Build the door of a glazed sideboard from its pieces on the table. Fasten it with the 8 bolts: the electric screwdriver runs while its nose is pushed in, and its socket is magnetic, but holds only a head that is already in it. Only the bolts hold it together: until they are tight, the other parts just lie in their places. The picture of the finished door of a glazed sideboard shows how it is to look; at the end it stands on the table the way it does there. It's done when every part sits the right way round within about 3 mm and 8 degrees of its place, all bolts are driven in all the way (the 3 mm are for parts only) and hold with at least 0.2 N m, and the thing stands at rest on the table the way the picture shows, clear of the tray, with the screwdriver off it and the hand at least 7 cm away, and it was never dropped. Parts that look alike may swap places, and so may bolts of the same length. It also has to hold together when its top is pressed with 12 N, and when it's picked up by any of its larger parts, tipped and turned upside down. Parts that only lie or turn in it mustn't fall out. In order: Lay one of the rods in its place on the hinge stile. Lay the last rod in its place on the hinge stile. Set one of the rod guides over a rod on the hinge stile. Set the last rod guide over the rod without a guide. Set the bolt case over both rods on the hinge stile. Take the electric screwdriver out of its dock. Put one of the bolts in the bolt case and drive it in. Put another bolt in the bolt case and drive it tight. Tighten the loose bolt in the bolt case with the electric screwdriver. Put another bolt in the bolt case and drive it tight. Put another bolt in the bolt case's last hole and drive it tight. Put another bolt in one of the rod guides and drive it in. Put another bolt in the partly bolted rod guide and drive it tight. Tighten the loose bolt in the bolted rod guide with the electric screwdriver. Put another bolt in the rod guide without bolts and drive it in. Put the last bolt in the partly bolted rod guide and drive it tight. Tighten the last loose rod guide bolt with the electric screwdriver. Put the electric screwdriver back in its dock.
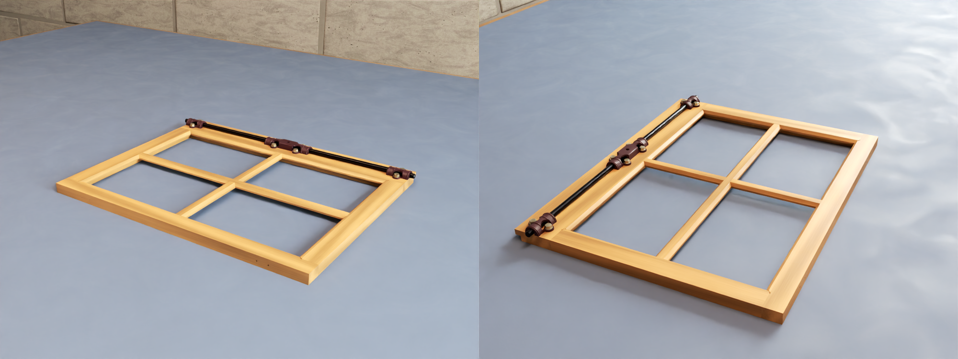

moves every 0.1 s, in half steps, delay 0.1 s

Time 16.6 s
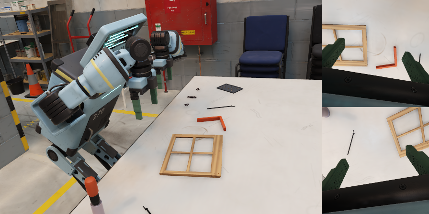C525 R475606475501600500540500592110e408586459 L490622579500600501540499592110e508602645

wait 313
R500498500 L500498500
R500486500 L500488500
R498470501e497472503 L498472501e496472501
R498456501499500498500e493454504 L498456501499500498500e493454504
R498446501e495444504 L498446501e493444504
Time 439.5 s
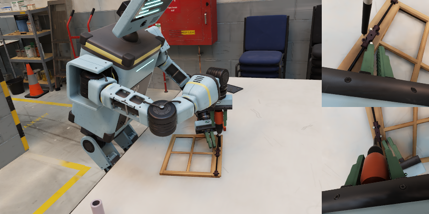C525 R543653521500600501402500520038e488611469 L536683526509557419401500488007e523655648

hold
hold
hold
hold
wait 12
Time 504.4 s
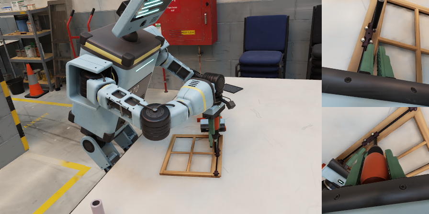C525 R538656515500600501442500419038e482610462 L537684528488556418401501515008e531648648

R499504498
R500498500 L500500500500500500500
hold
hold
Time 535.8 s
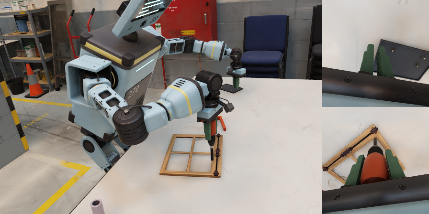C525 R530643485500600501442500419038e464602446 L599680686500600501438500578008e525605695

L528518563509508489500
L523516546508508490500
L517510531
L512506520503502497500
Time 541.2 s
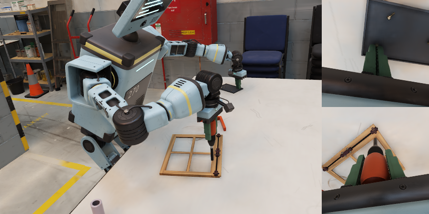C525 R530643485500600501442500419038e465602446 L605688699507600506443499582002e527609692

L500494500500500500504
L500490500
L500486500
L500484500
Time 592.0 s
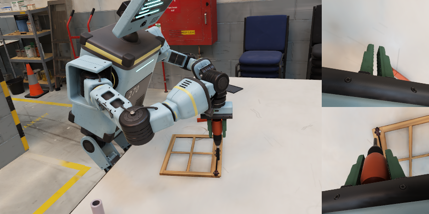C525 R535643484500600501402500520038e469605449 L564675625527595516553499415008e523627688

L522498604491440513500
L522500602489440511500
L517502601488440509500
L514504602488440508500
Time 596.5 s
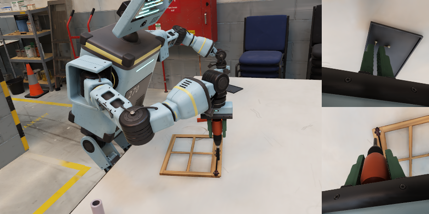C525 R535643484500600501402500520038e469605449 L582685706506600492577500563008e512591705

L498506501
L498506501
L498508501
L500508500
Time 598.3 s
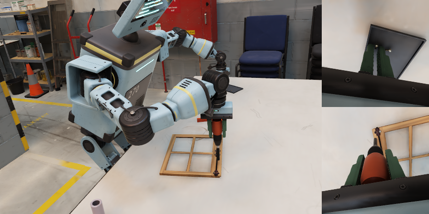C525 R535643484500600501402500520038e469605449 L581688706506600492577500563008e512593705

hold
L499500498500500500497
hold
hold
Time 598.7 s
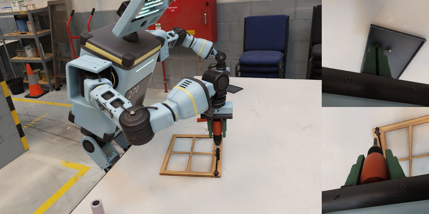C525 R535643484500600501402500520038e469605449 L581688705506600492578501563002e512593705

L501500502500500500504
L500494500
L499490498
L500484500
L500482500
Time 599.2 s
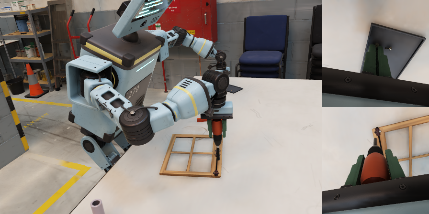C525 R535643484500600501402500520038e469605449 L581686705506600492578500563002e512591705

L501484502
L499490502
hold
hold
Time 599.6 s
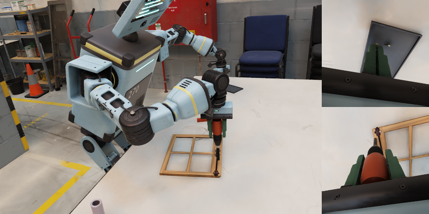C525 R535643484500600501402500520038e469605449 L581683706506600492577500563002e512588705

hold
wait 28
L503498495500502500500
L508492485502506499500
L519486470503514503500
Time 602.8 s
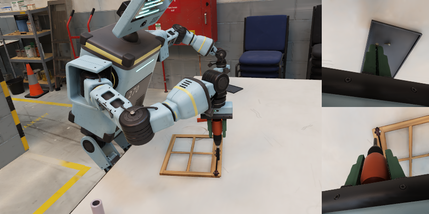C525 R535643484500600501402500520038e469605449 L582682704506600493579500561002e512589705

L535476453505524505500
L544468440508532506500
L548460433512536505500
L551458428512538505500
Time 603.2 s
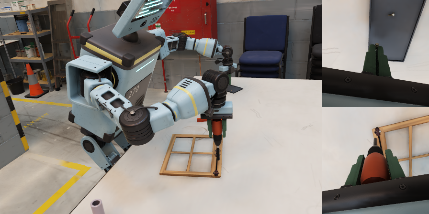C525 R535643484500600501402500520038e469605449 L591675692500600498591501542002e516605702

L553458421511540503500
L554462417513542503500
L553464413515544502500
L548468412515546500500
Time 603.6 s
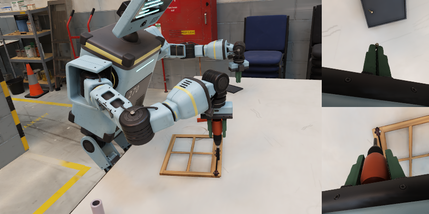C525 R535643484500600501402500520038e469605449 L603666674499600508599501511002e529616688

L542474410515548500500
L537480409516550498500
L532484406515552496500
L526486406515554494500
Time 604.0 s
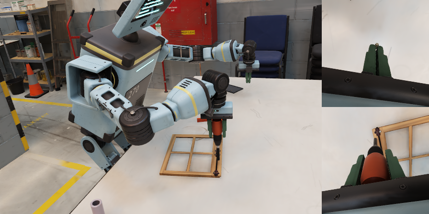C525 R535643484500600501402500520038e469605449 L612661653505598519596500472002e539618675

L520488405517556493500
L515490403516558491500
L514492401513558488500
L514496399513558486500
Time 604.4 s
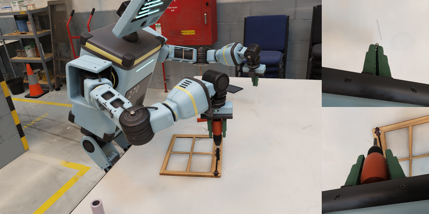C525 R535643484500600501402500520038e469605449 L616659631522594525575500434002e544619665

L509500396511558487500
L503500391508560485500
L496498389508560483500
L493500390507560481500
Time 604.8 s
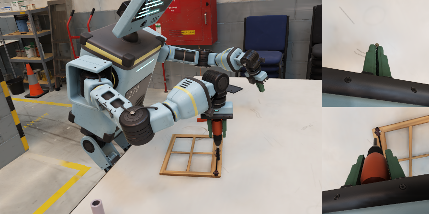C525 R535643484500600501402500520038e469605449 L617659607543589517538500407002e546621658

L491502391503560482500
L486504390501560481500
L478504390499560482500
L472502391497560482500
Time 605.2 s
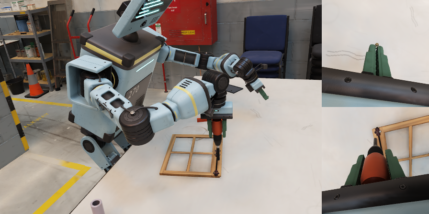C525 R535643484500600501402500520038e469605449 L613659583558581496492500400002e546623653

L467496395495560481500
L464496398493560481500e498506494
L459500397491558484500
L454504394490558486500
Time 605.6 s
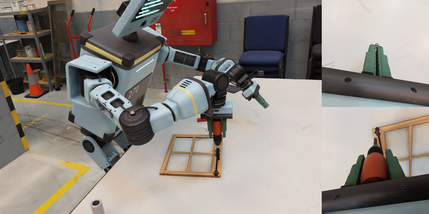C525 R535643484500600501402500520038e469604449 L605659559560572465449500414002e546626651

L450502393488558487500
L447500398486558487500e503504481
L442504402485556490500
L437508405483554492500
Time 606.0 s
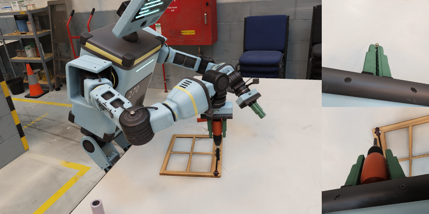C525 R535643484500600501402500520038e469605449 L593660536544562435417500445002e546627646

L429512408484554494500
L425516415484552494500e508492462
L424520426484548496500
L424524436487544497500
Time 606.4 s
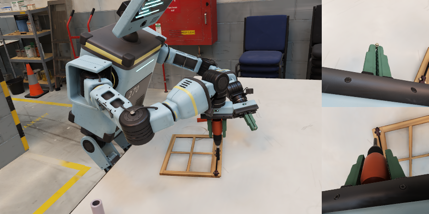C525 R535643484500600501402500520038e469604449 L577663517516552416402500481002e548627637

L426528444487540499500
L426530448488538501500
L417532448488538501500
L411534450488540501500
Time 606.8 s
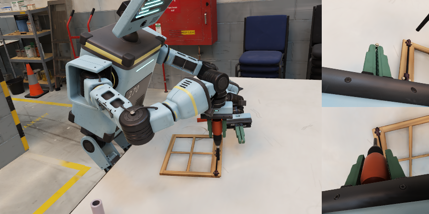C525 R535643484500600501402500520038e469605449 L559670505489543411401499511002e544633627

L411534450488538501500
L417532448488536501500
L434524448492528502500
L449516450496516501500
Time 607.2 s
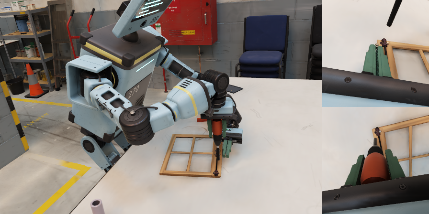C525 R535643484500600501402500520038e469605449 L541676493465535413407499537002e535643612

L464510454498508499500
L477506461
L488500472
L493498483
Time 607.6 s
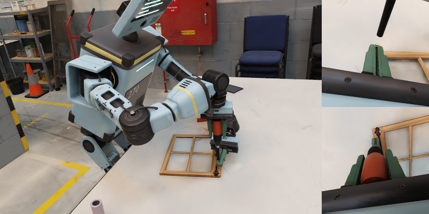C525 R535643484500600501402500520038e469604449 L536678484462535414409500541002e531643603

L496500493
hold
L500500500
hold
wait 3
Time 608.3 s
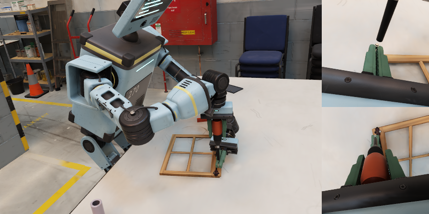C525 R535643484500600501402500520038e469605449 L535678483462535414409500540002e530643602

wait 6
R501502498
R500506494
R500508494
R499508496
R498508499
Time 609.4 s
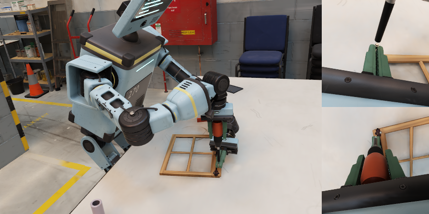C525 R536645483500600501402500520038e468605448 L535678483462535414409500540002e530643602

R498506501
R500504500
R500504500
hold
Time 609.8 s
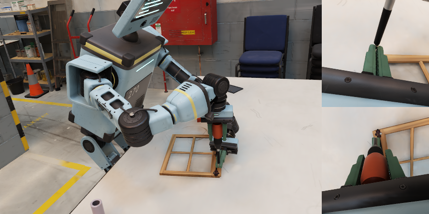C525 R535646483500600501402500520038e468606448 L535678483462535414409500540002e530643602

R498502501
R500502500
R500502500
R500498500
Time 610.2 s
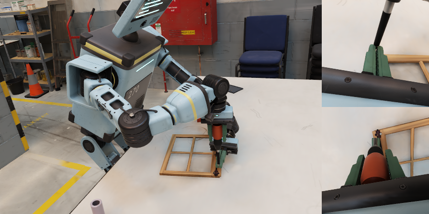C525 R535647483500600501402500520038e468606448 L535678483462535414409500540002e530643602

hold
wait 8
R498496501
R498494501
hold
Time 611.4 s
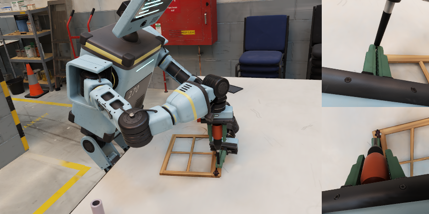C525 R535647483500600501402500520038e467606448 L535677483462535414409500540002e530643602

hold
R500500500
hold
R500502500
hold
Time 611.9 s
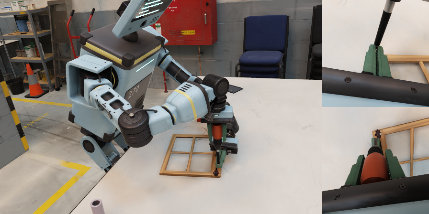C525 R535647483500600501402500520038e467606448 L535678483462535414409500540002e530643602

R500502500
R500502500
R500498500
hold
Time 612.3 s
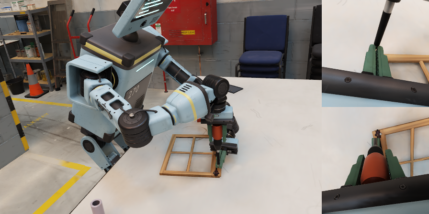C525 R535647483500600501402500520038e467606448 L535678483462535414408500540002e530643602

hold
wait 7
R499498502
hold
R498500499
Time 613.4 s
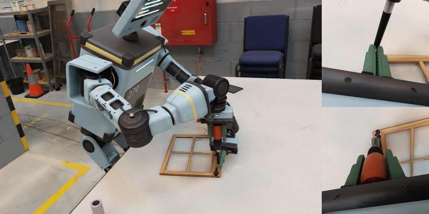C525 R535647483500600501402500520038e467606448 L535678483462535414409500540002e530643602

hold
R501500498
hold
R502498501
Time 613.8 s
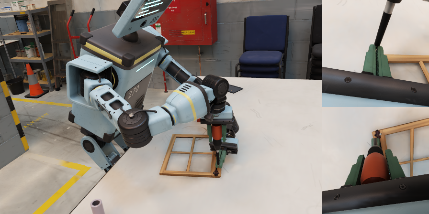C525 R535647483500600501402500520038e467606448 L535678483462535414408500540002e530643602

R501498504
hold
R499500502
hold
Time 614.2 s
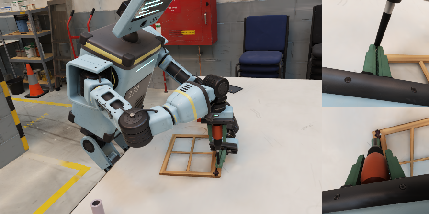C525 R535647483500600500402500520038e468606448 L535678483462535414408500540002e530643602

R500500500
R500500500502488499500
R500498500502474499500
R500498500500464500500
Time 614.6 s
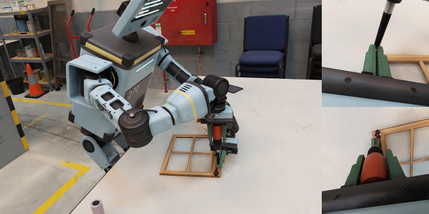C525 R535647483500600501401500514038e467606448 L535678483462535414409500540002e530643602

R500500500500462500500
R500500500500464500500
R500500500500464500500
R502500501502462499500
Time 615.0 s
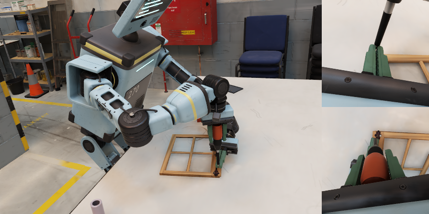C525 R535647483500600500401500485038e468606448 L535678483462535414409500540002e530643602

R502500501502462499500
R501498502500464500500
R501498502499464498500
R500500500501462498500
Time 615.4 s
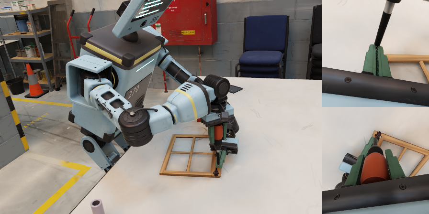C525 R535647483499600500409499458038e468605448 L535678483462535414409500540002e530643602

R500500500502462499500
R500498500500464500500
R501498502500464500500
R501500502502464499500
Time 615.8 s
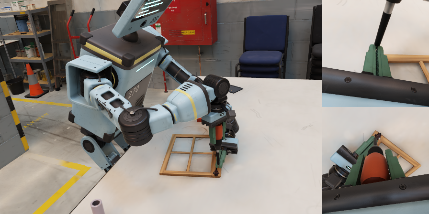C525 R535647483499600500425499434038e468605448 L535677483462535414409500540002e530643602

R502498501502464499500
R500498500502474499500
hold
hold
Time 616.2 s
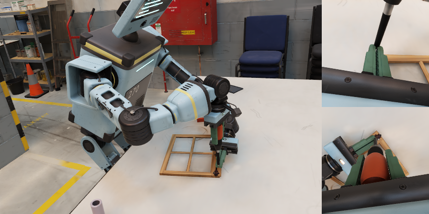C525 R535648483499600500442500419038e468604448 L535677483462535414408500540002e530643602

hold
Re502530508
hold
hold
